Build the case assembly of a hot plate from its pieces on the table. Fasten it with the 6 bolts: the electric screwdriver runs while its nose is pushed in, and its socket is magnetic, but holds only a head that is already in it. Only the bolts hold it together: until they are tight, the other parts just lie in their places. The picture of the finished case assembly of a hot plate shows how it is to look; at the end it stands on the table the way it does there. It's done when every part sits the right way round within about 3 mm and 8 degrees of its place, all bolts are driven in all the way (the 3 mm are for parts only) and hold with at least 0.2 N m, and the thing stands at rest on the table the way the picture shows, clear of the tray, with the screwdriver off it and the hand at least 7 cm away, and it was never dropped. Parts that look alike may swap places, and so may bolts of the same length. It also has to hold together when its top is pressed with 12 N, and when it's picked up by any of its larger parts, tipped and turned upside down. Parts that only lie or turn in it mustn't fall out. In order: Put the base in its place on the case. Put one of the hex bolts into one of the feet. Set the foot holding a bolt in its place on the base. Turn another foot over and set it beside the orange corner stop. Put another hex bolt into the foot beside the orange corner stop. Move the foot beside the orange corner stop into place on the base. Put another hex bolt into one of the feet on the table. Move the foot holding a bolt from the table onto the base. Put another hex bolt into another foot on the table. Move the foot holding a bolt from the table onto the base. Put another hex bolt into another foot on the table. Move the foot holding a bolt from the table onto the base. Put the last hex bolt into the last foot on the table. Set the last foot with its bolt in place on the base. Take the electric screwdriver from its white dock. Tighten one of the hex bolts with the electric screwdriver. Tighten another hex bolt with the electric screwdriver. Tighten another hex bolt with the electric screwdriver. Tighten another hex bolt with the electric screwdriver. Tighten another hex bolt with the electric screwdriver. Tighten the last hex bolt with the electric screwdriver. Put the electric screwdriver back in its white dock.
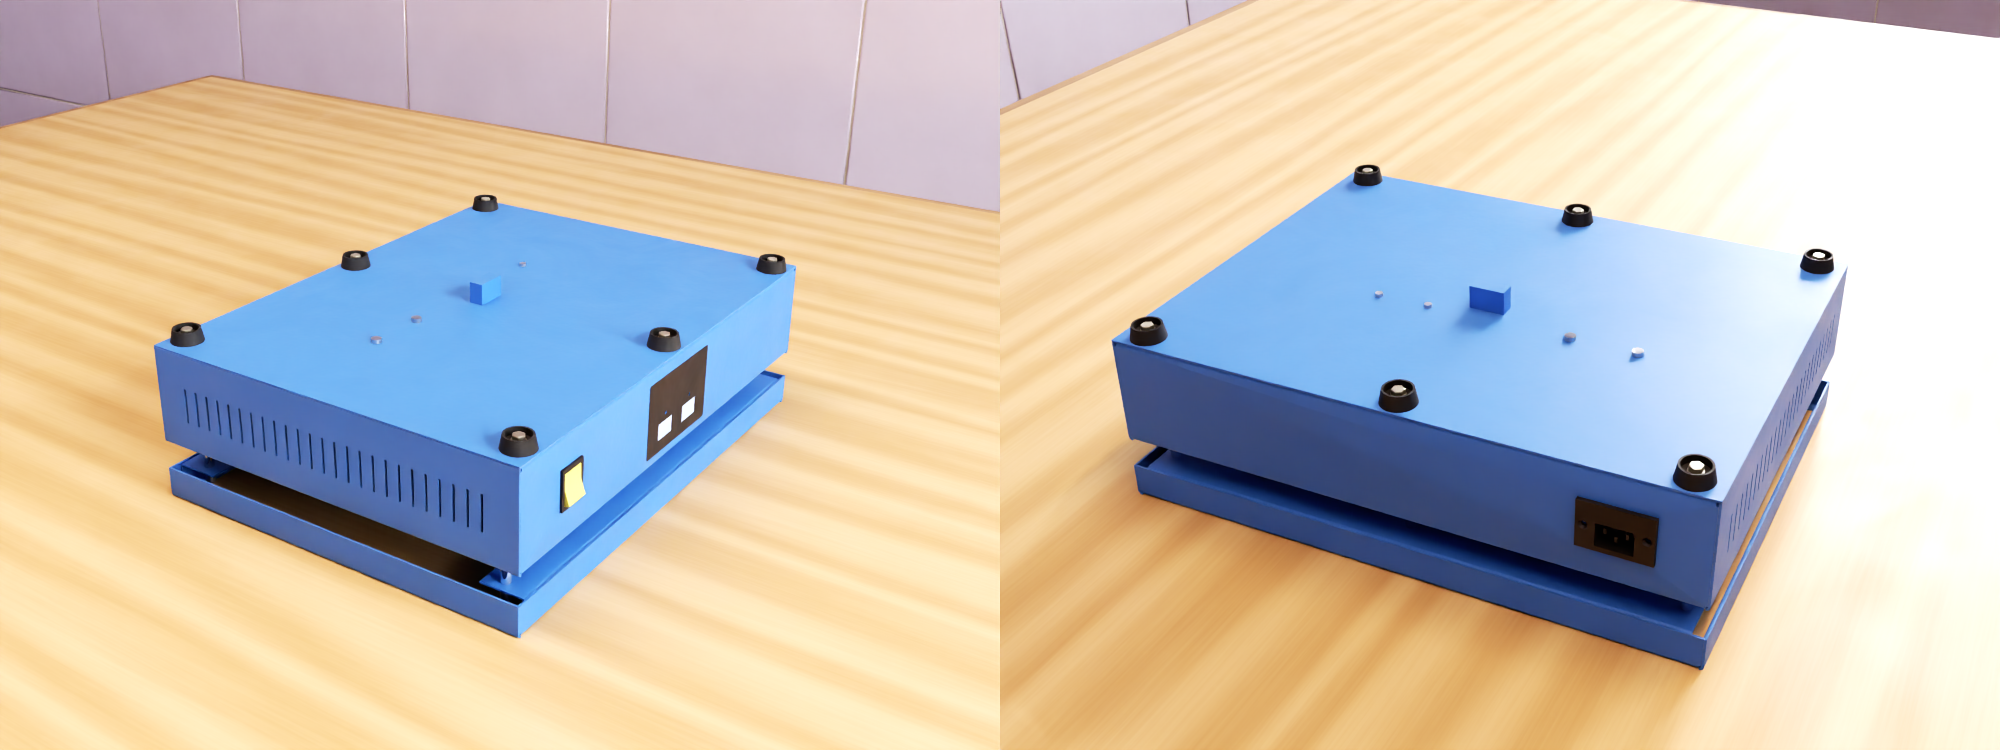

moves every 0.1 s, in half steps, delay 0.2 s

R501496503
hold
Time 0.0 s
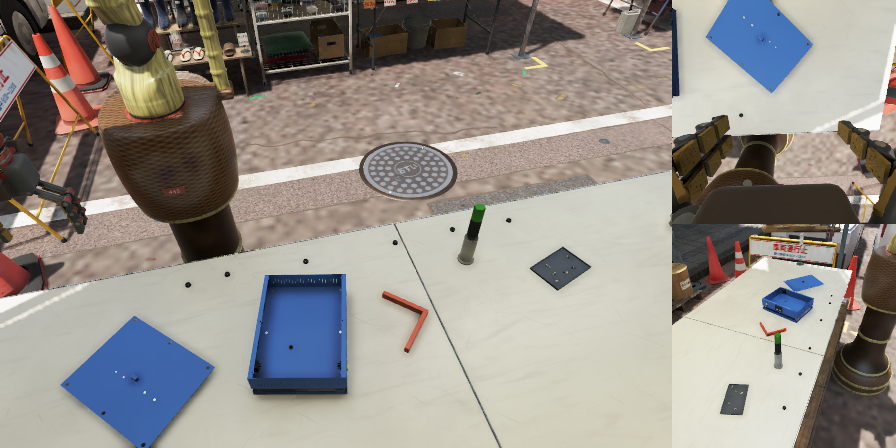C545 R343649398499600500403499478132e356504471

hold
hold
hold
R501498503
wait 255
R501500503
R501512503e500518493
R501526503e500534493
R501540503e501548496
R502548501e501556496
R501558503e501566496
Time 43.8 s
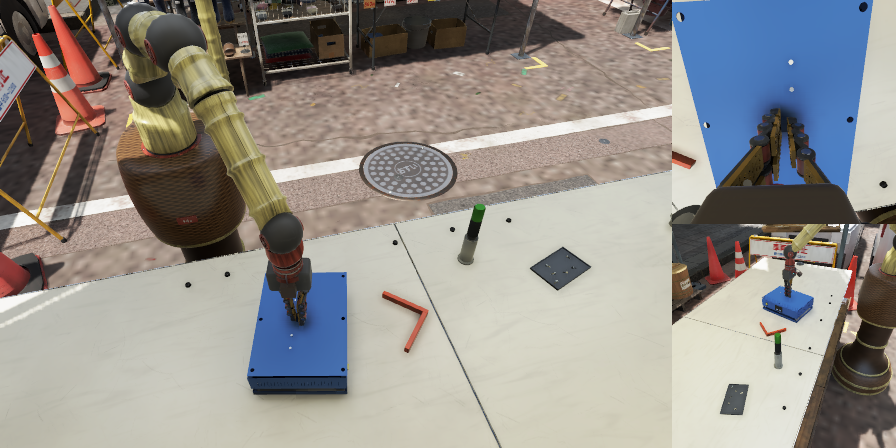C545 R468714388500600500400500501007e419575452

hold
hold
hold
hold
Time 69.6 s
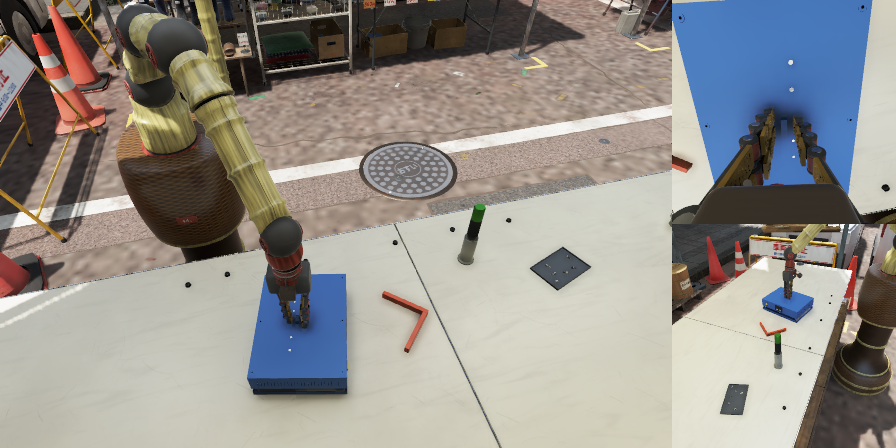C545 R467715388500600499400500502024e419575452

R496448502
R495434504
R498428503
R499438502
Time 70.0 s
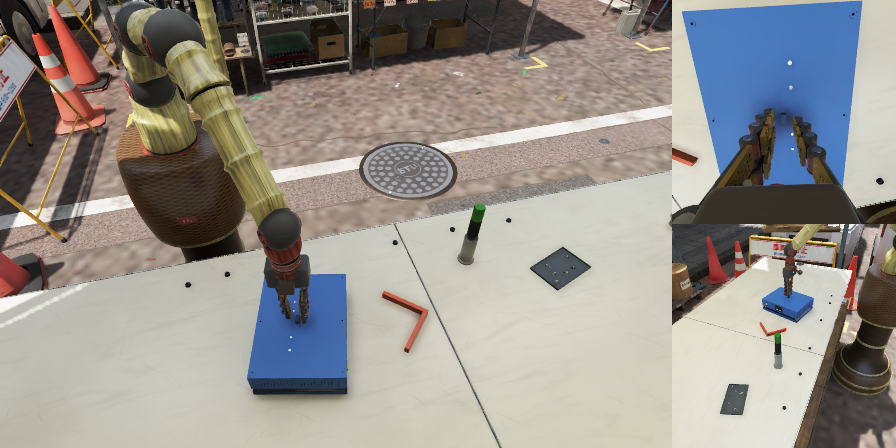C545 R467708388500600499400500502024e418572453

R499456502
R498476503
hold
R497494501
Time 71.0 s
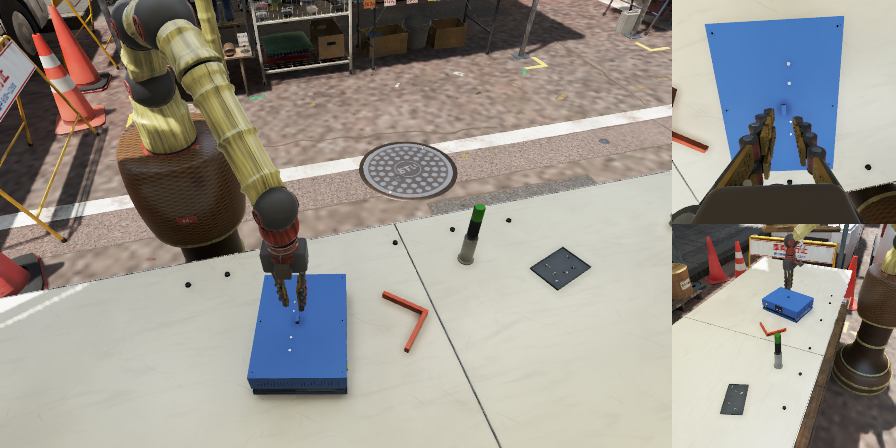C545 R467697388500600499400500502024e416565456

B500506500
B500512500
B500519500
B500525500
B500532500
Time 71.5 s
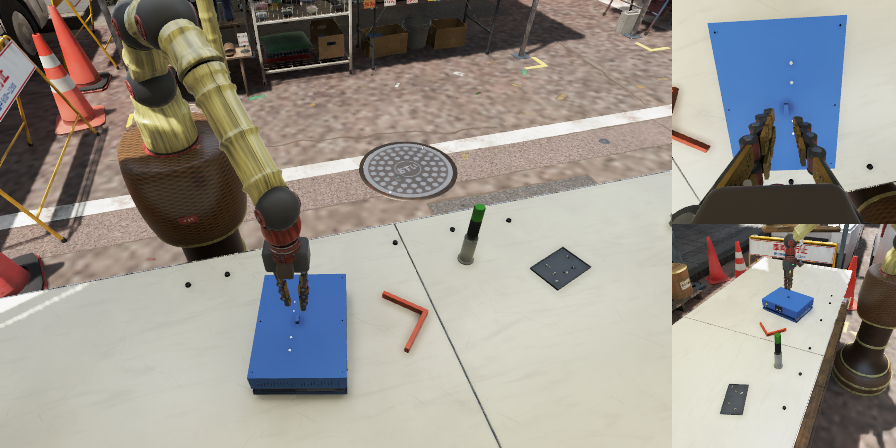C545 R469697389500600499400500502024e418565457

B500537500
B500543499
B500548499
B500553500
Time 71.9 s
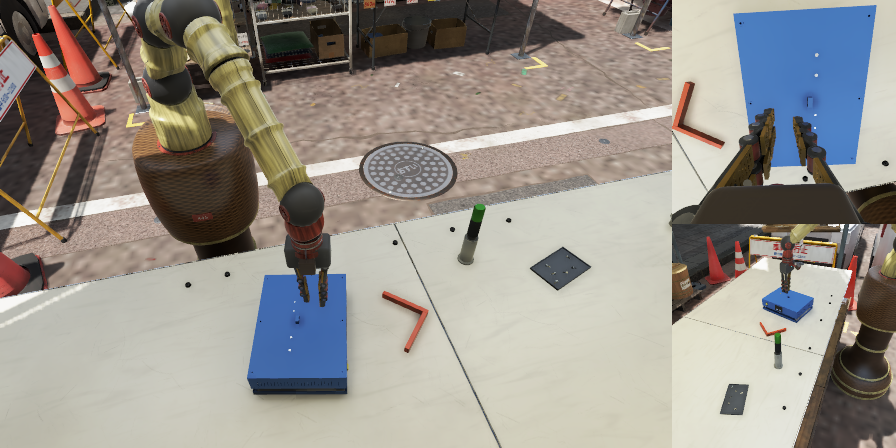C545 R483697392500600499400500502024e434565460

B500557500
B500560500
B500563500
B500566500
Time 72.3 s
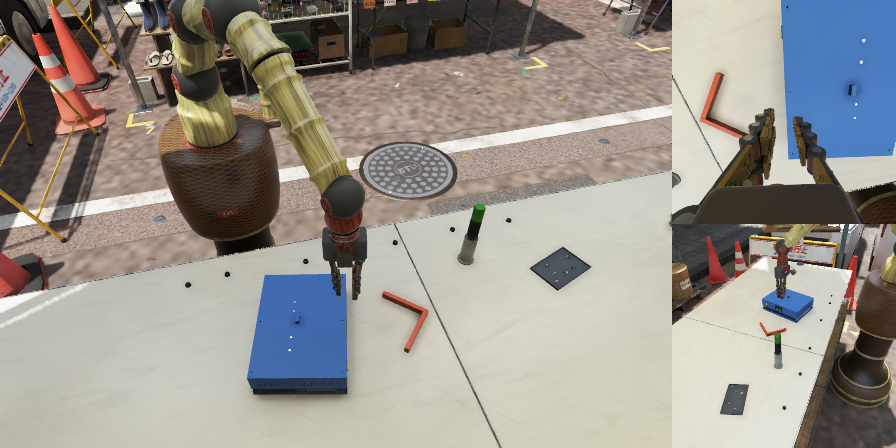C545 R501697396500600499400500502024e450565464

B500568499
B500569499
B500569500
B500569500
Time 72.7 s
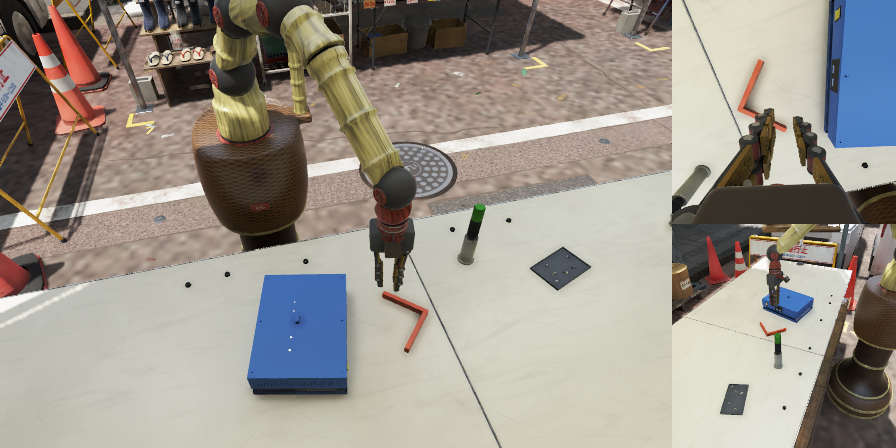C545 R529697402500600499400500502024e482565471

B500568500
B500566499
B500564499
B500562500
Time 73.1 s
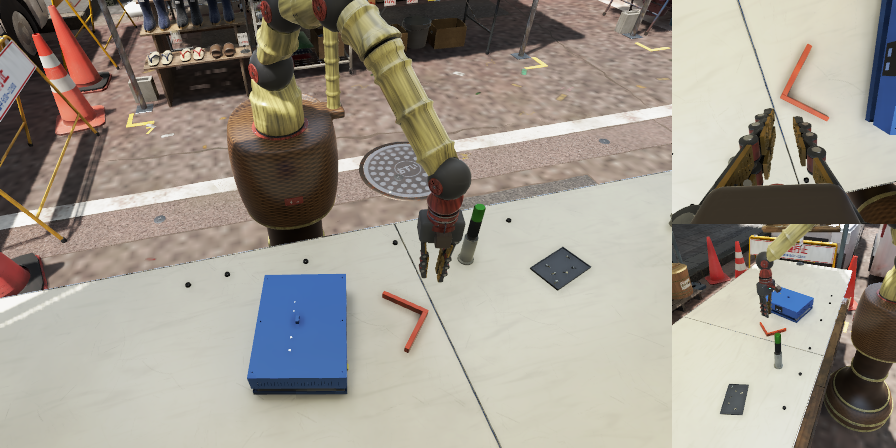C545 R556697408500600499400500502024e508565477

B500558500
B500554500
B500550500
B500546500
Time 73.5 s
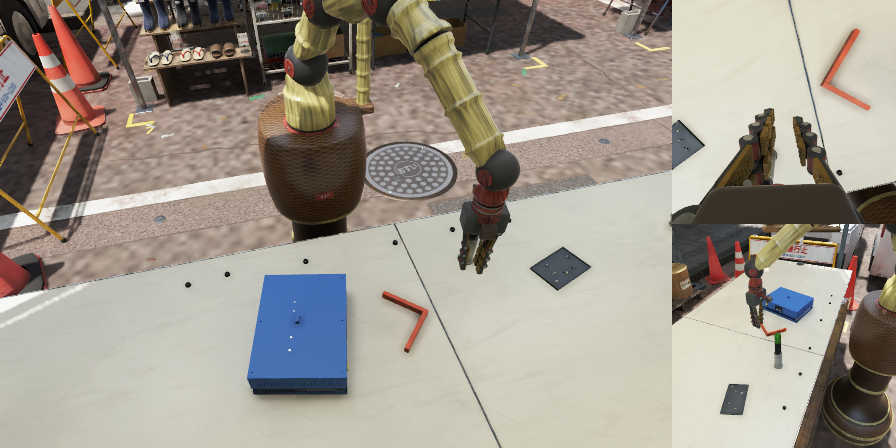C545 R577697412500600499400500502024e526565481

B500540499
B500534499
B500528500
B500522500
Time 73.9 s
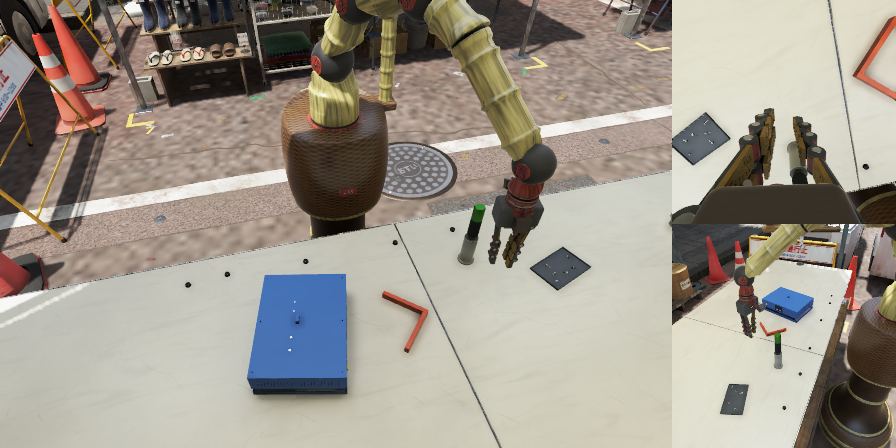C545 R597697417500600499400500502024e547565486

B500515500
B500509500
hold
hold
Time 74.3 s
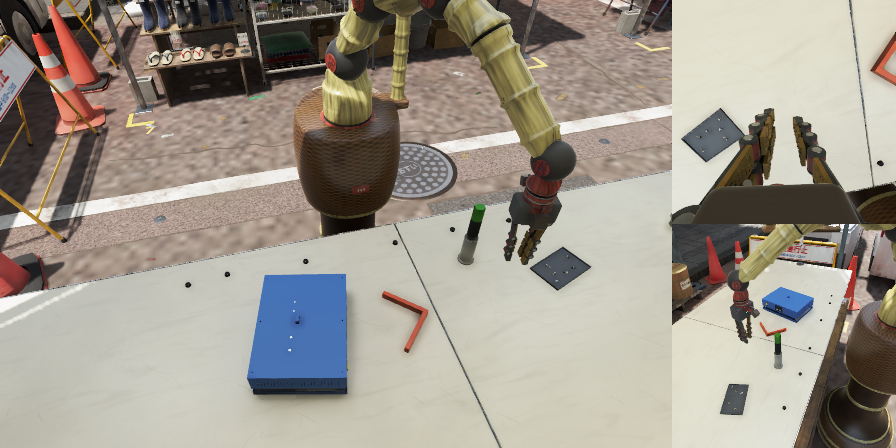C545 R604697418500600499400500502024e553565487

hold
hold
hold
hold
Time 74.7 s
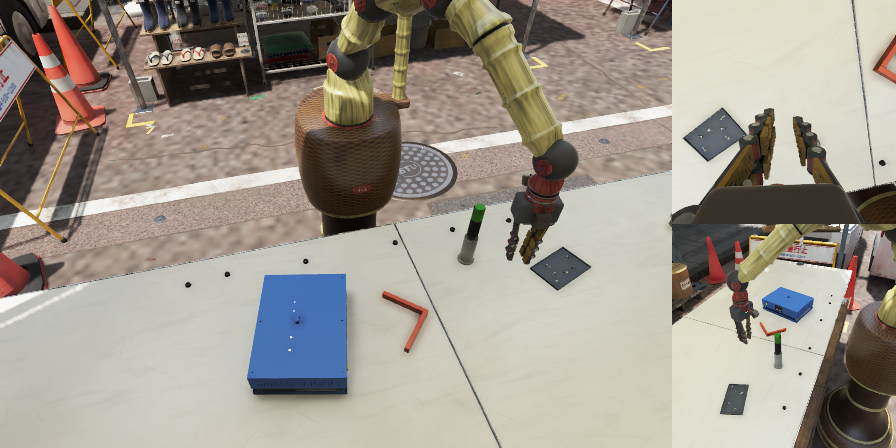C545 R605697419500600499400500502024e554565487

hold
hold
hold
hold
hold
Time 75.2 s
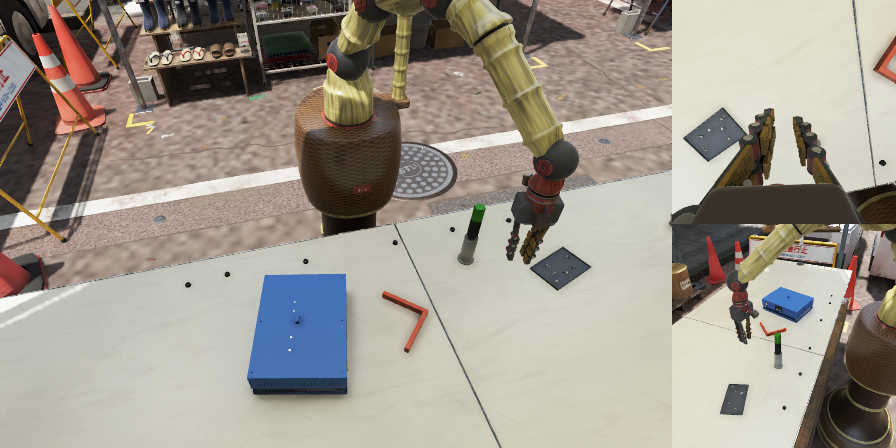C545 R605697419500600499400500502024e554565487

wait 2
R498498503
R496508502
R497524501e505540493
R497542501e505560493
R498556503e503572495
R499558502e503572495
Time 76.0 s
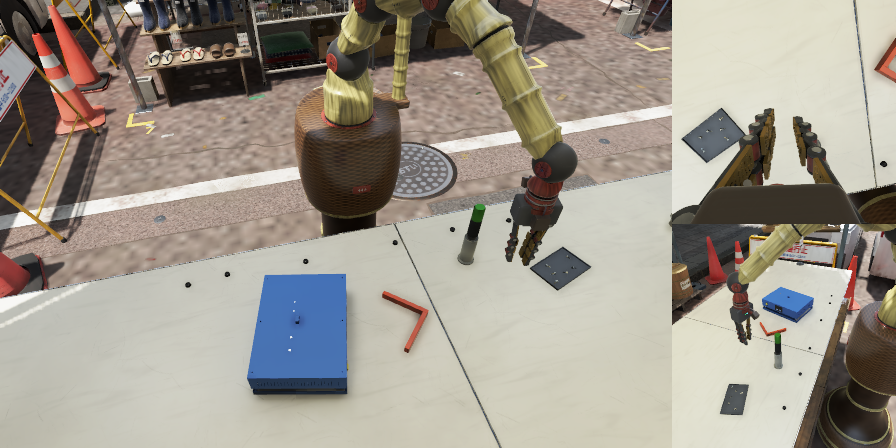C545 R605701418500600499400500502024e554570487

R499560502e505574493
R497556501e505572493
R496550502e505564493
R497536501
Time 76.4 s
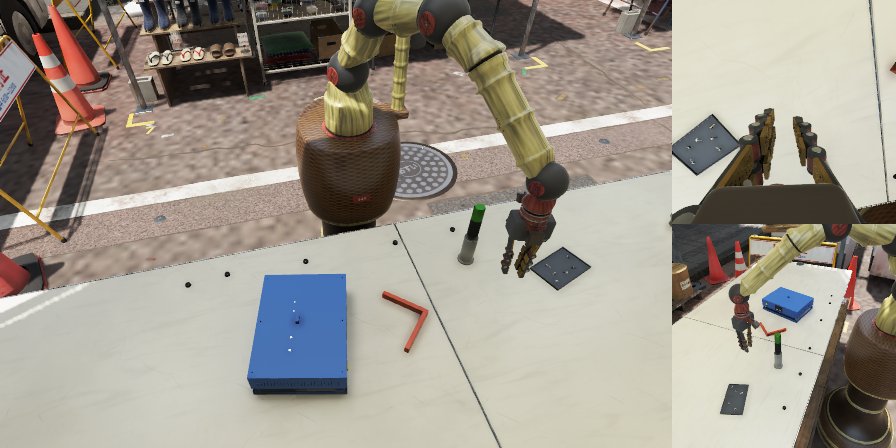C545 R605714419500600500400500502024e554583487

R498520503e505534493
hold
hold
hold
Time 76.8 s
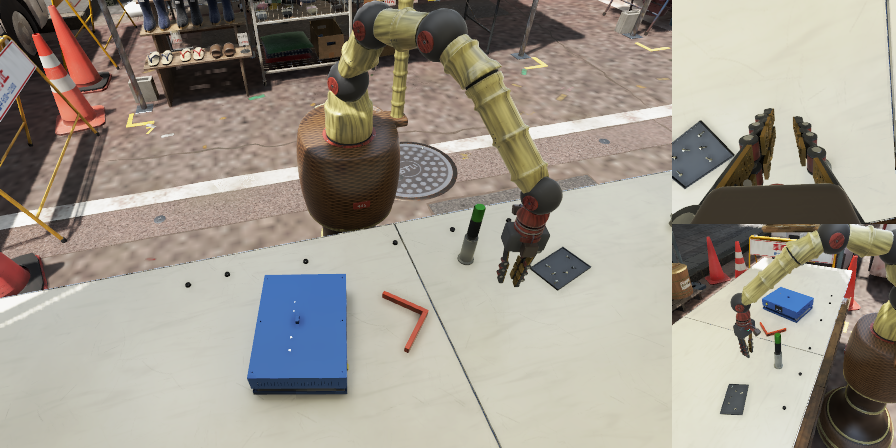C545 R605720418500600499400500502024e554588487

hold
hold
hold
hold
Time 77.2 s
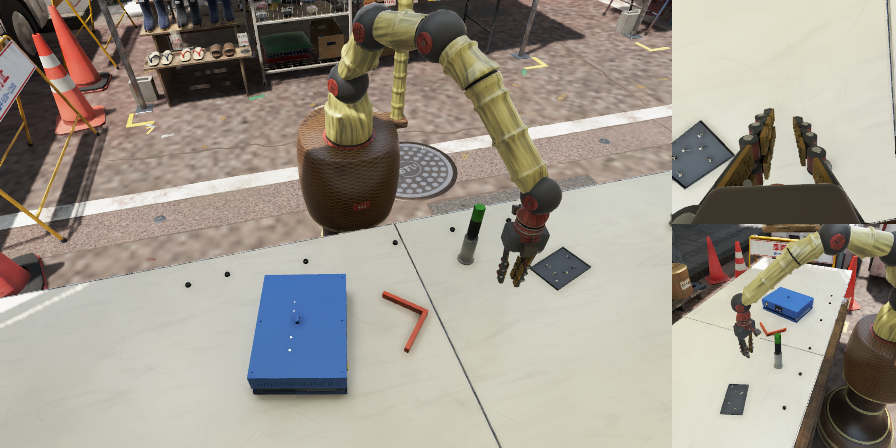C545 R605721419500600499400500502024e554588487

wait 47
R497488501
R500478500500500500486
R516470501500490500500
R537472506500478500500
R567486512500462500500
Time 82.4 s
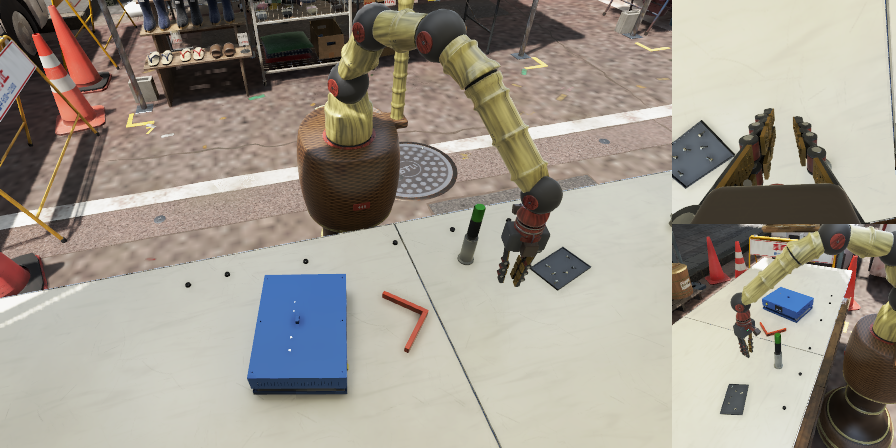C545 R605719418500600499400500502024e554587488

R589504515500448500500
R602518517500440500500
R605520517500440500500
R607518518499440497500
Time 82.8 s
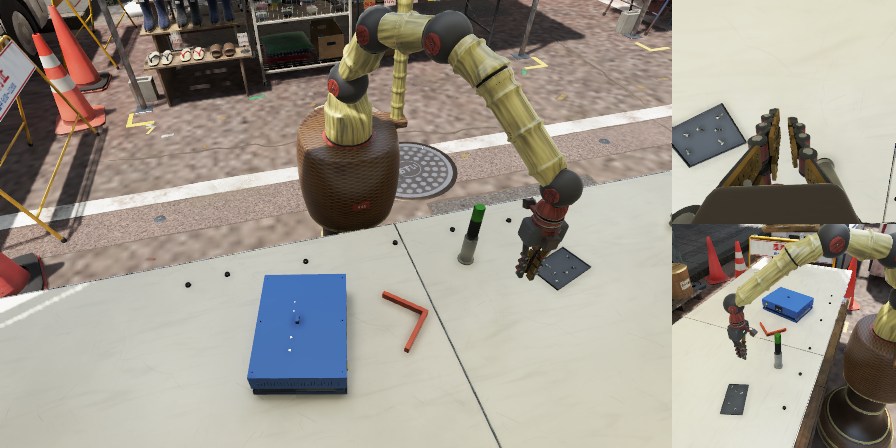C545 R617717420499600499402499479010e560591488

R606516519499438497500
R603518523499438497500
R602520524498438499500
R591518524498444499500
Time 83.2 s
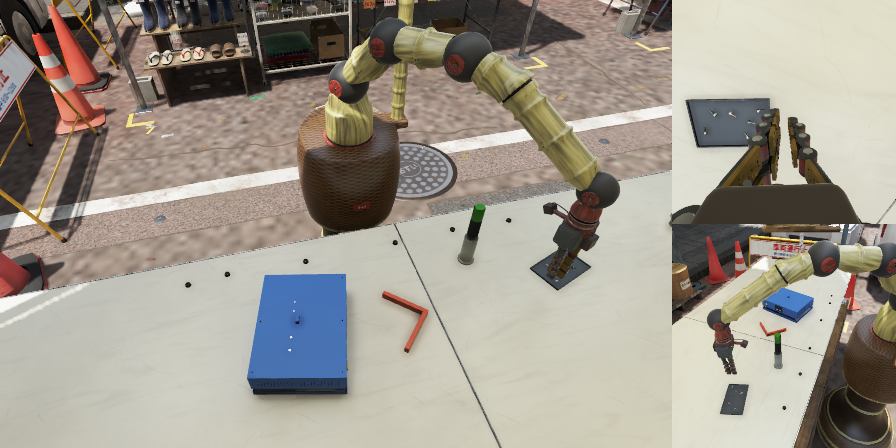C545 R639721422499600500420499440010e573602488

R576514523498452499500
R552508516499466497500
R533502513499478497500
R513498506499488497500
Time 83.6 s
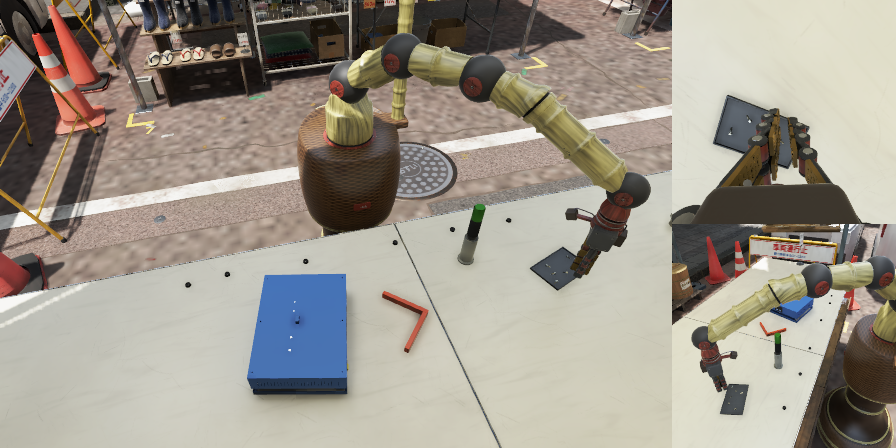C545 R659726426499600499449498414010e583616489

R505496503
hold
hold
hold
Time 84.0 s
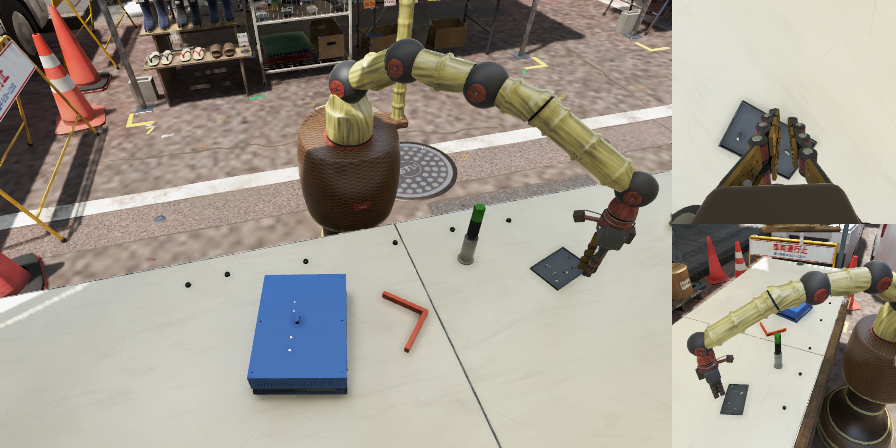C545 R664726427500600499459499409010e586619490

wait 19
R496494502
R498488503
R497478505
R496478512
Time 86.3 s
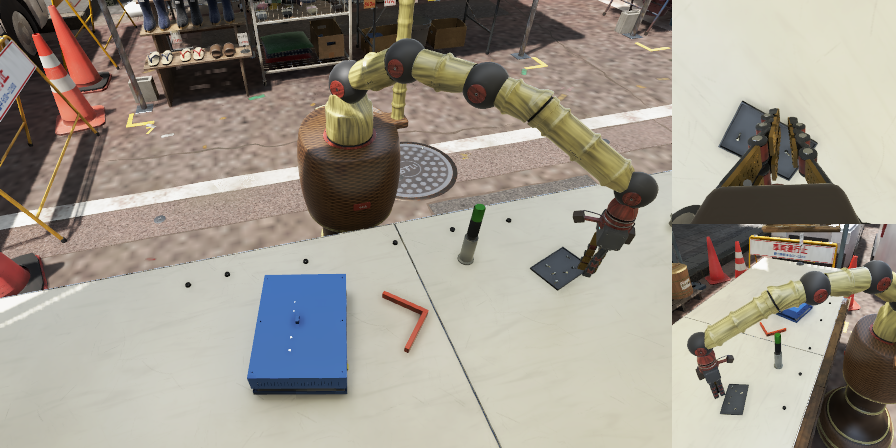C545 R664726428500600499459499409010e586619490

R494486523500498500500
R496500524
R496510519502498501500
R496508509
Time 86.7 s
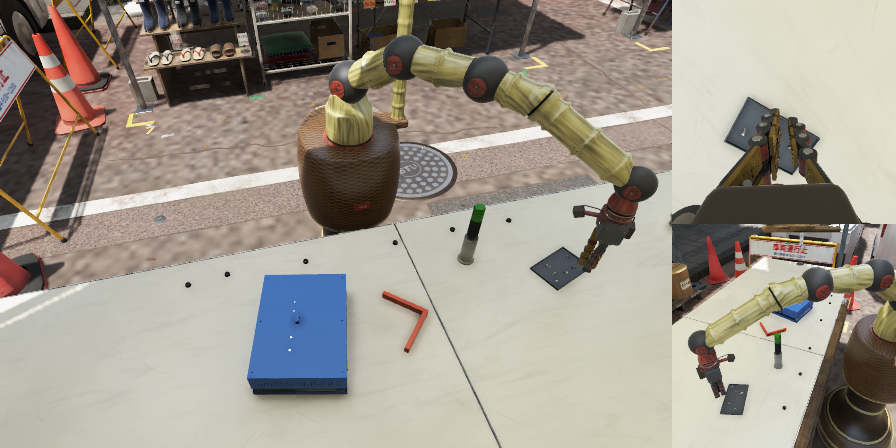C545 R663724430500600499460499409010e585616491

R497502505
hold
hold
hold
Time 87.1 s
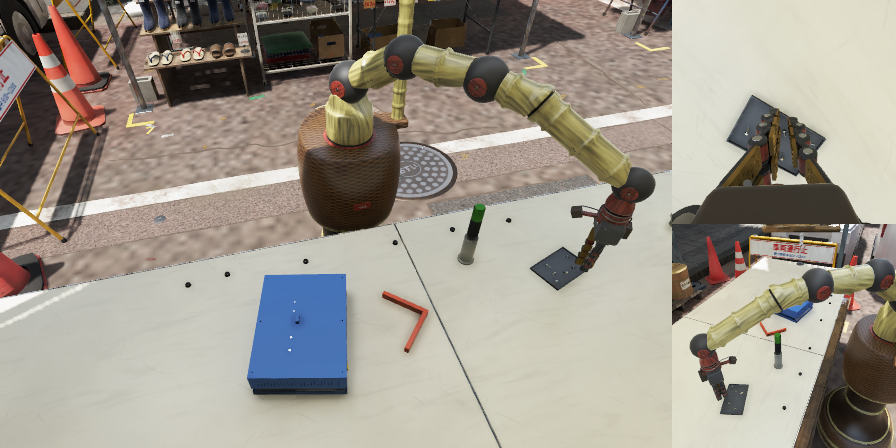C545 R663726432499600499460499408010e586616492

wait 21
R493498503
R485502507
R472508512
R457516517498502499500
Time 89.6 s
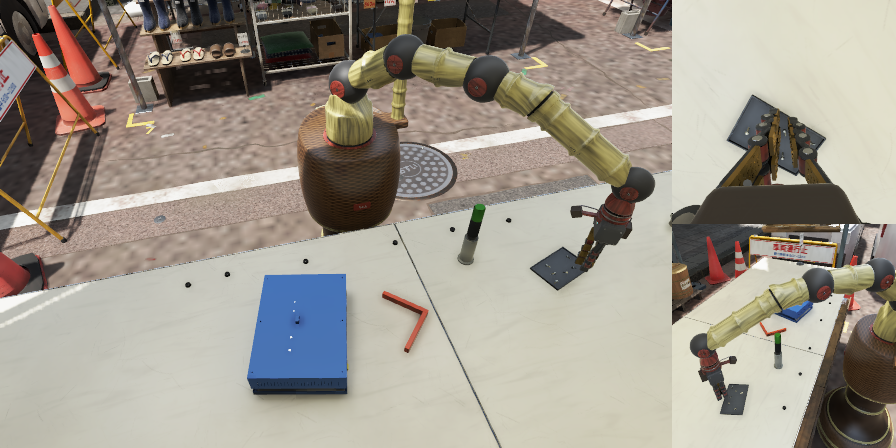C545 R663726432499600499460499408010e586616492

R453526519
R467532516
R485532511
R494526505
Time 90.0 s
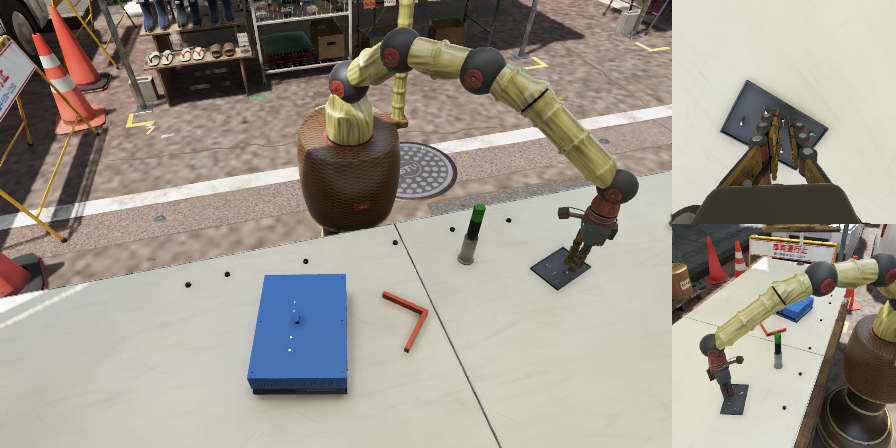C545 R656730434500600499459499409010e583611493

R498514503
R497502501
hold
hold
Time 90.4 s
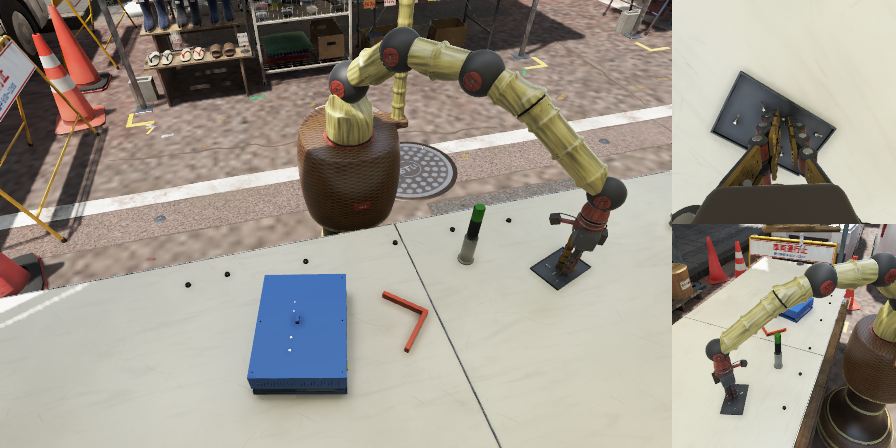C545 R655736436500600499459499409010e583613493

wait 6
R498496503500502500495
hold
R499496502500500500496
hold
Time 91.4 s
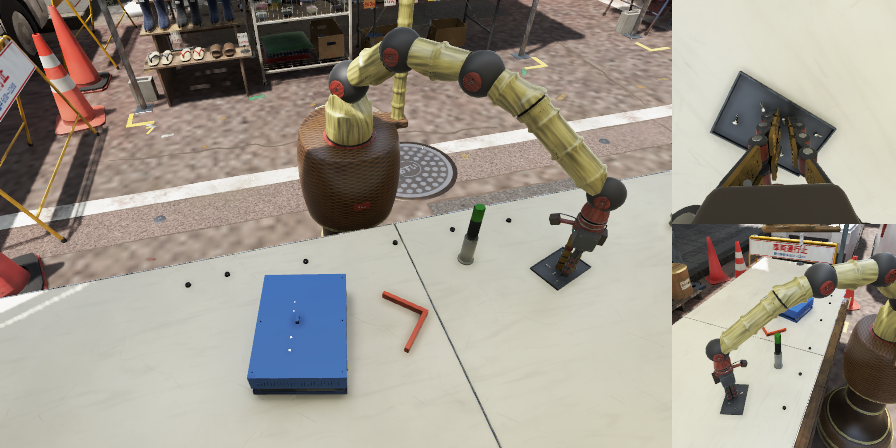C545 R655736436500600499459499409010e583613493

R497496501
hold
hold
R498496503498500499497
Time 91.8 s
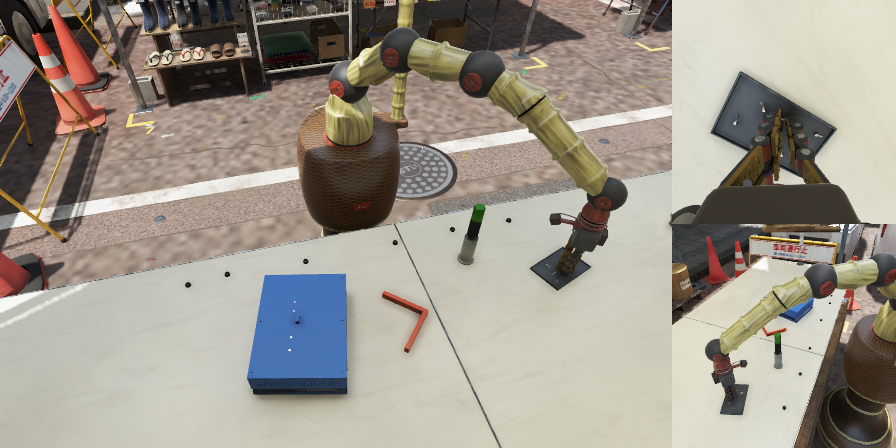C545 R655736436499600499459499409006e583613493

hold
R498496503500500500500
R497496501
hold
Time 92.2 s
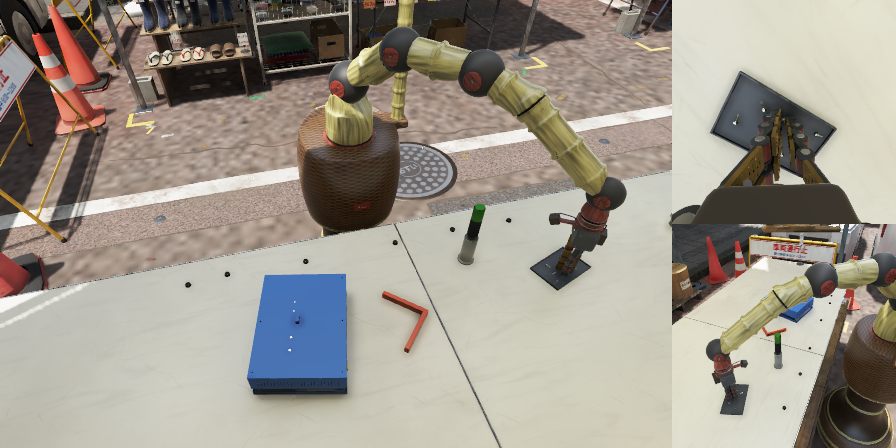C545 R655736436500600498459498409006e583613493

hold
hold
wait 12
R499488502
R496476499
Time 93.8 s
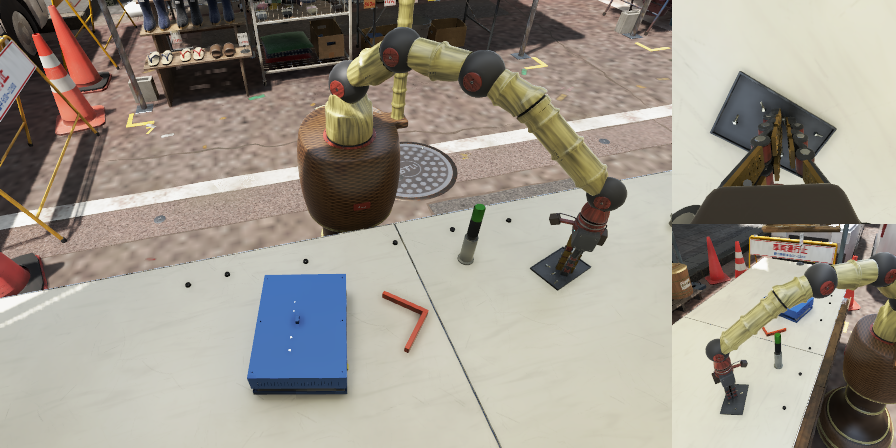C545 R655736436500600499459499409006e583613493

R482460497
R463450494500502500500
R433454488500504500500
R410464482500506500500
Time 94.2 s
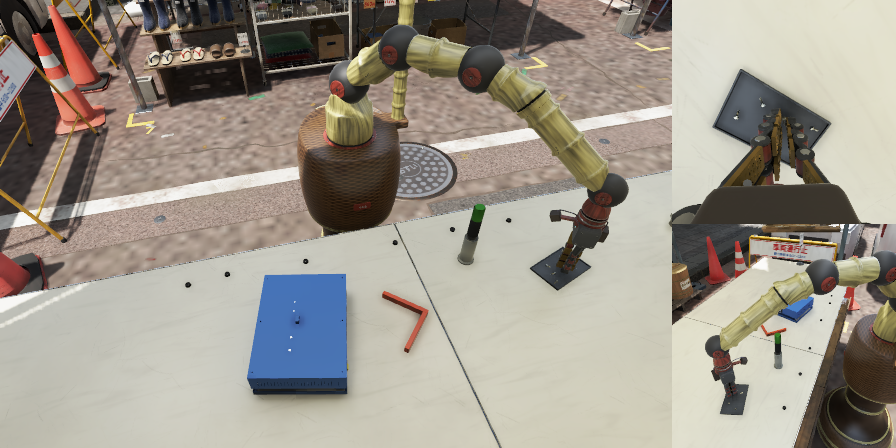C545 R652731435500600499458499409006e580608493

R397470477500508500500
R398470476
R396470474502506501500
R395470476501506503500
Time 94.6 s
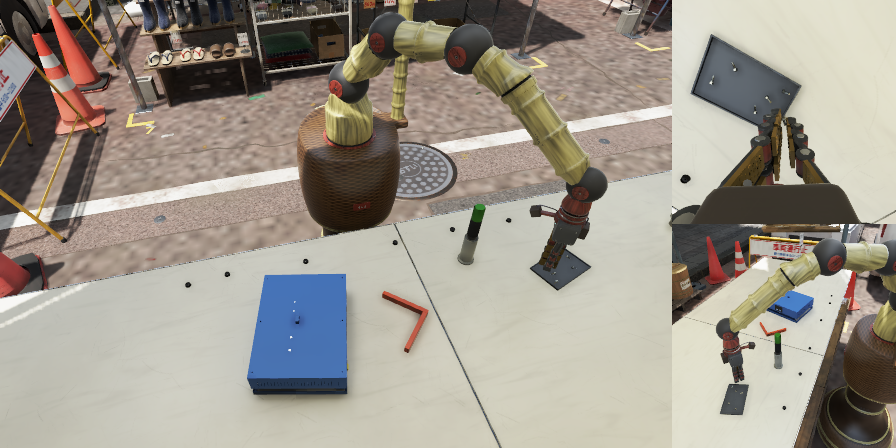C545 R636725431500600498455499411006e572598493

R393468475501508503500
R392470477499506502500
R393474479500506500500
R394480481502506501500
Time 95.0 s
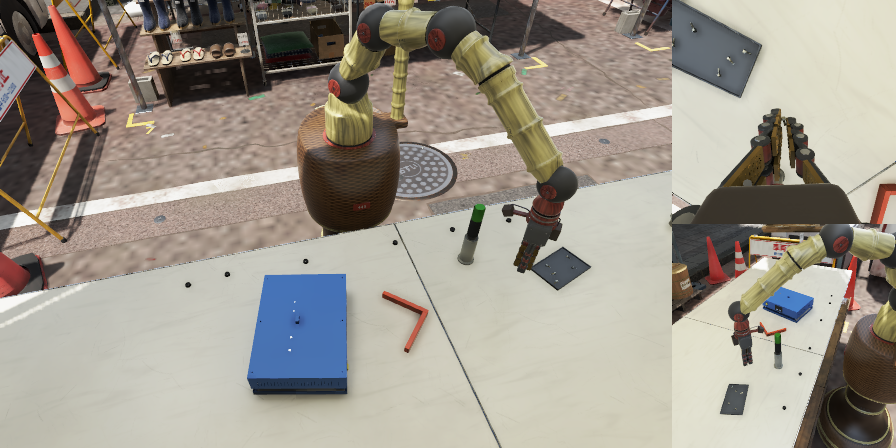C545 R612719426500600498451499413006e557586491

R397488477501508503500e451490490
R396496474501506503500
R393502475501506503500
R393502475500506500500
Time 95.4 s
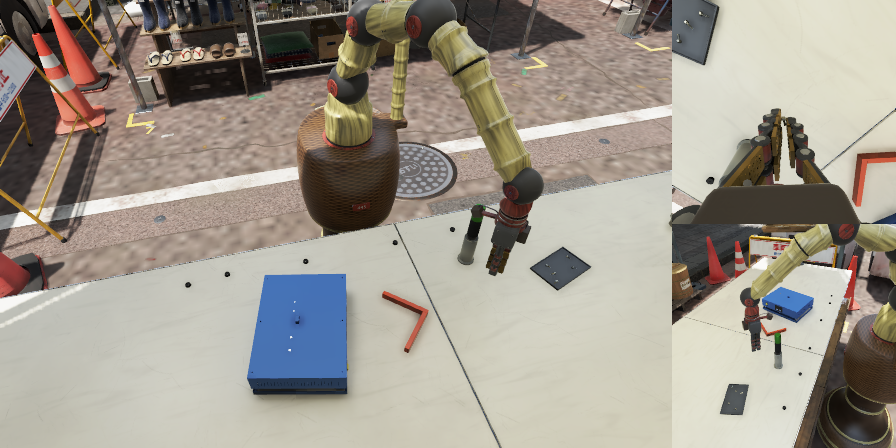C545 R591718421500600499447499415006e546581491

R391506476499508502500
R389512477499506502500
R393510475499506502500
R395512476500506500500
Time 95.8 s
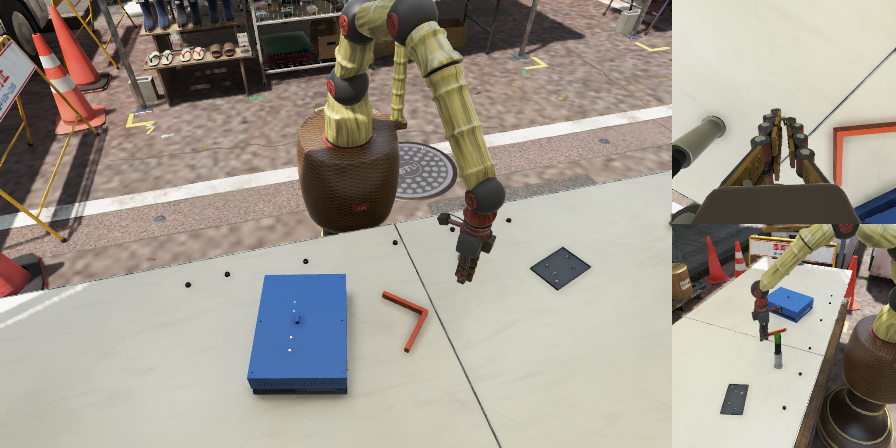C545 R572719417500600499443499418006e538579489

R394514478499506502500
R395514479499506502500
R408516482499506502500
R426516488
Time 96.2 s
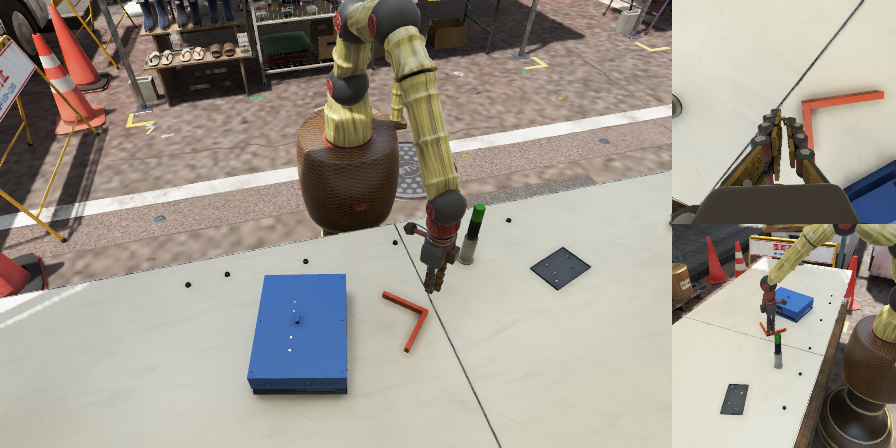C545 R548723412500600499440499420006e526579485

R453518494501502503500
R475516497499502502500
hold
R496502502
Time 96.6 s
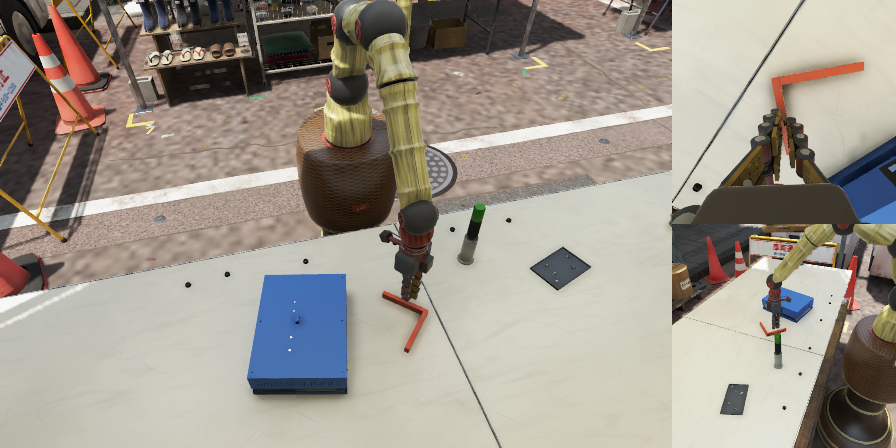C545 R538726410499600499438499422006e521580482

R499496502
hold
hold
hold
hold
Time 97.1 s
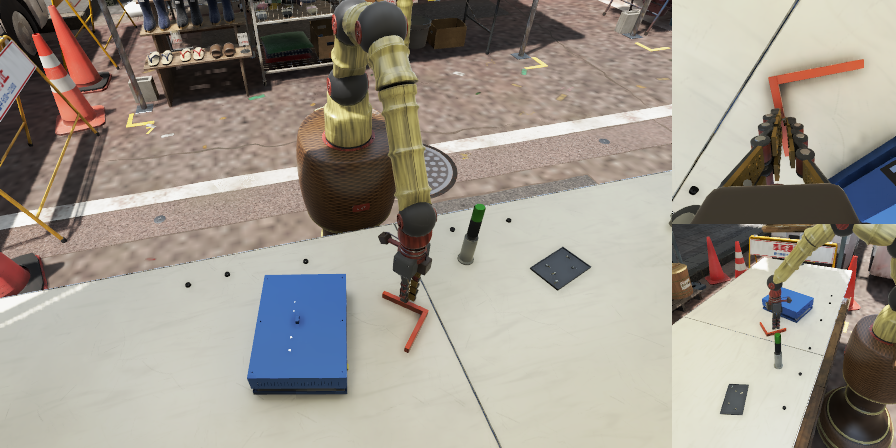C545 R537727410499600498438498422006e521581482

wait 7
R499502504
R499508509
R501516513
R499518512
R500516510
R498512506
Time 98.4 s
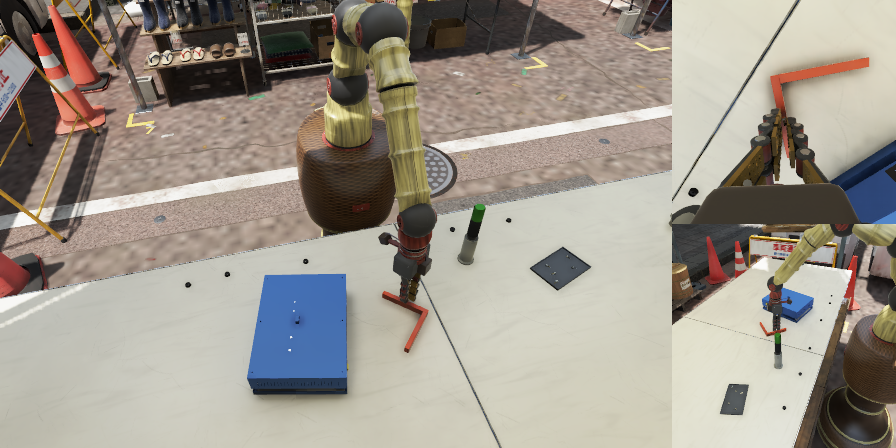C545 R537729411499600499438498422006e521582482

hold
hold
hold
hold
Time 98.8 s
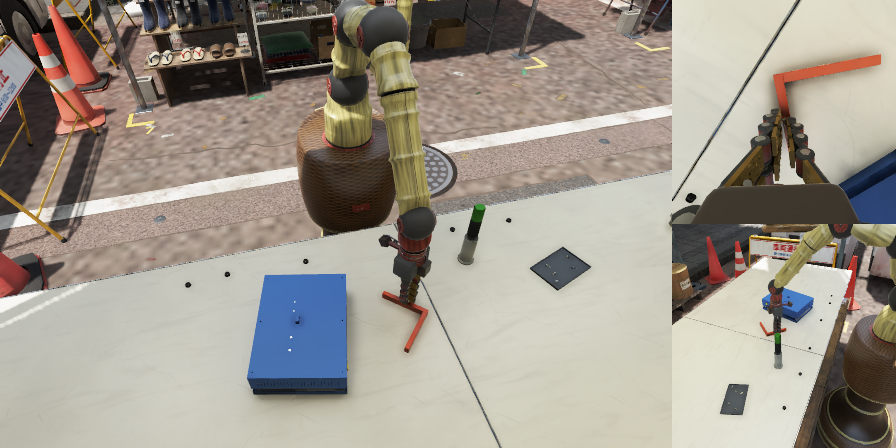C545 R538732412499600498438498422006e522583481

hold
hold
R499498502500500500505
hold
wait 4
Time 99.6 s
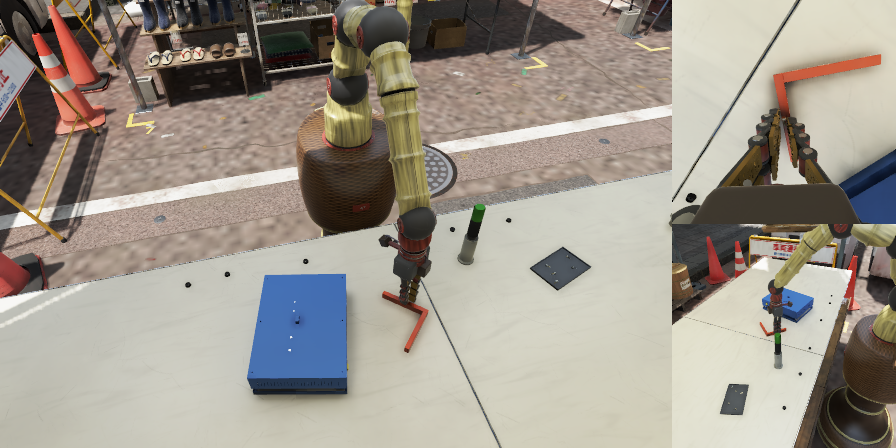C545 R538732412499600499438498422010e522583481

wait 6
R497496501
R497486501
R500482500503500502500
R503484499511498512500
R503492499519496522500
